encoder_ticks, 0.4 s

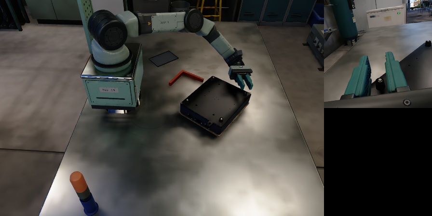R joints -36 93 -24 50 -54 90 -46, 576 7 112, 15 -99 0, -99 -15 5, 26. Camera 266 -872 831, -5 70 -71, 100 7 -1
1644,3105,1776,2612,1437,3072,1524,26

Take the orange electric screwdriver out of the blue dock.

1643,2930,1792,2887,1476,2982,1599,44
